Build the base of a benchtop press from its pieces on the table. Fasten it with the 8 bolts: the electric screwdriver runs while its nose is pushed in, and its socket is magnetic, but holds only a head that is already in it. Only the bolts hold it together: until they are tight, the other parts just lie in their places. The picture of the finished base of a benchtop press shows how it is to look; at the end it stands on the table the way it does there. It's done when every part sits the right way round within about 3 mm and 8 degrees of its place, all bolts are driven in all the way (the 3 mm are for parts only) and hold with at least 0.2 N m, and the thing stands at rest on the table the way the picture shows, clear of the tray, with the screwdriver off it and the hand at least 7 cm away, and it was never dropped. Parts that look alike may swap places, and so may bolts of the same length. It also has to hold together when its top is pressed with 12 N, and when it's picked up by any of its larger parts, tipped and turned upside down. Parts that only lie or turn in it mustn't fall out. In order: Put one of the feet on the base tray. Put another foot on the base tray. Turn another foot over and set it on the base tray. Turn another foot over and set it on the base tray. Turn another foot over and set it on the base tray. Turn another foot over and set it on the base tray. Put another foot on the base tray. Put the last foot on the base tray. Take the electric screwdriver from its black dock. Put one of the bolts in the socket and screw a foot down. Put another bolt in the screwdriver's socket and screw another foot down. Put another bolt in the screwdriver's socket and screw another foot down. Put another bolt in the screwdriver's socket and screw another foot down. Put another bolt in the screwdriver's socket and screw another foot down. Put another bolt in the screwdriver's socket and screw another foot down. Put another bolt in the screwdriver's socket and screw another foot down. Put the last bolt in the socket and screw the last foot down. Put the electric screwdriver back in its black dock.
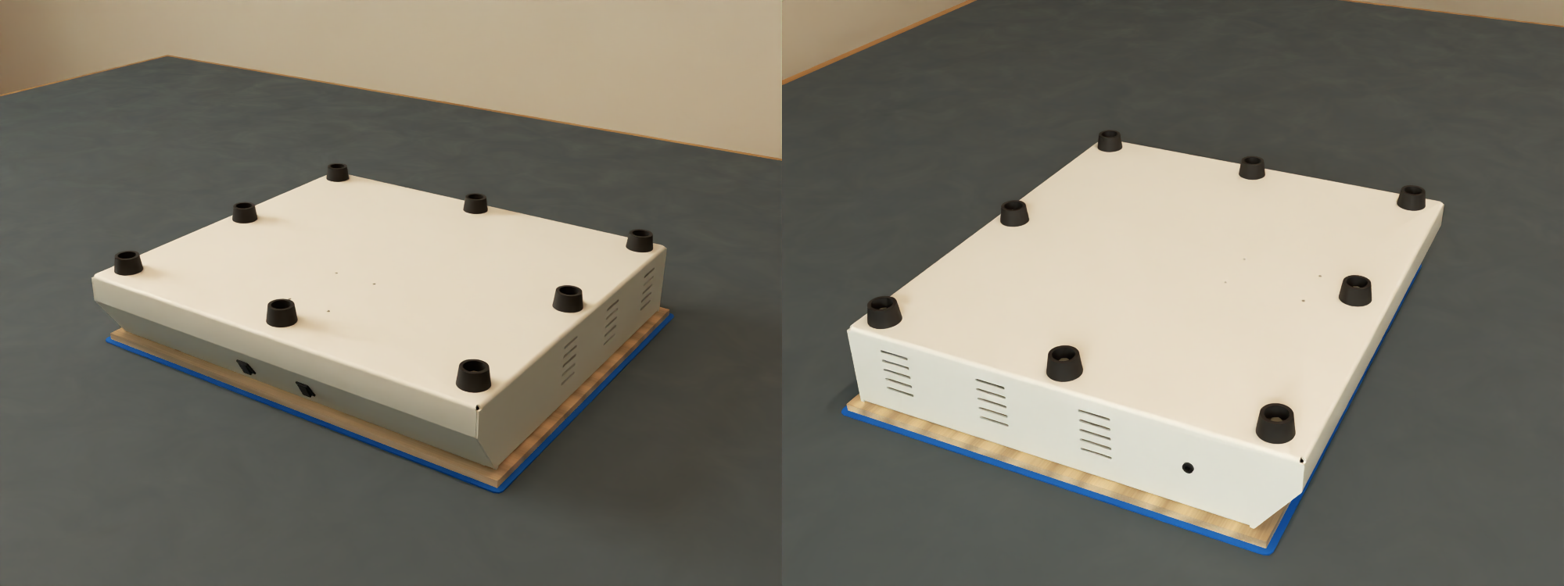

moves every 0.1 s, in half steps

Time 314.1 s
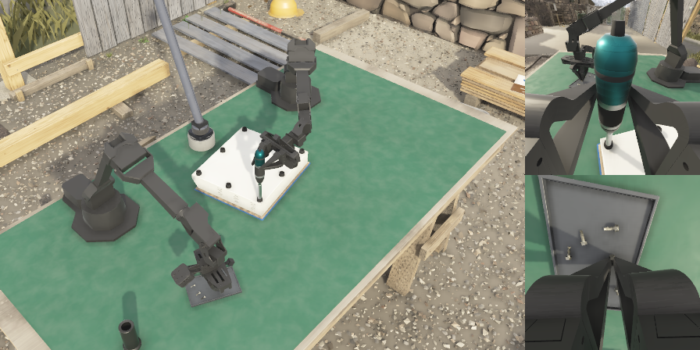C542 R465817475504600498547496412002 L494767549429523434432498573031

L494464498494500502500
L492470496
hold
L492470498
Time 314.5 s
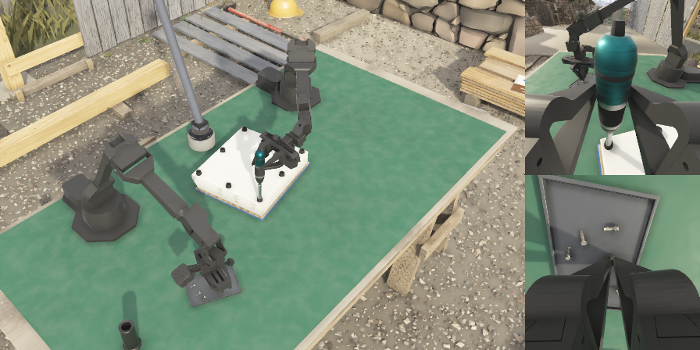C542 R465817475504600498547496412002 L494767549429523434432498573031

L492472498496500502500
hold
hold
hold
